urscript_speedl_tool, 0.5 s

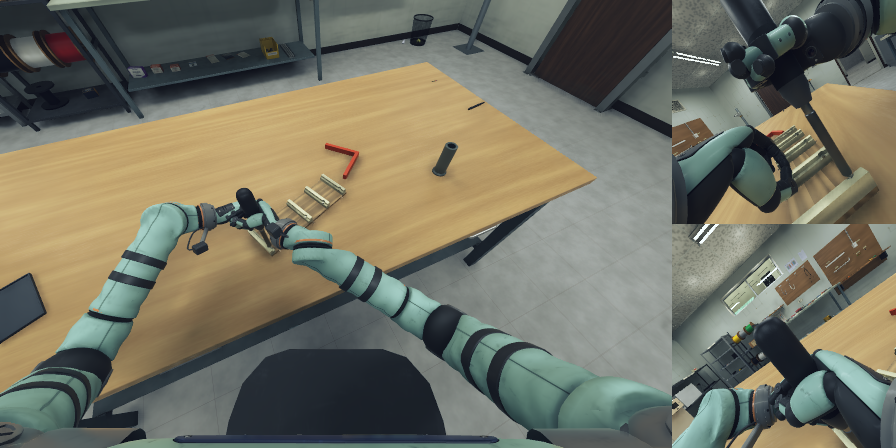R -227 412 296, -99 10 -7, -7 3 100, 0, tips 11 36 100, 17 32 101, 3 24 97. L -204 521 350, 47 88 9, -64 40 -66, 0, tips 15 -35 90, 16 -44 91, 5 -36 58. Base. Head 0 48. Camera 579, 0 83 56, 100 0 0

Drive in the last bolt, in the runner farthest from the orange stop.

speedl(in_tool([-0.007, 0.002, 0.001, 0.00, 0.00, 0.00]), a=5) # right
rq_move(255) # right
set_thumb([0.000, 0.000, 0.000]) # right
set_index([0.000, 0.000, 0.000]) # right
set_middle([0.000, 0.000, 0.000]) # right
speedl(in_tool([0.000, 0.000, 0.000, 0.00, 0.00, 0.00]), a=5) # left
rq_move(255) # left
set_thumb([0.000, 0.000, 0.000]) # left
set_index([0.000, 0.000, 0.000]) # left
set_middle([0.000, 0.000, 0.000]) # left
set_base([0.000, 0.000, 0.000])
set_head([0.00, 0.00])
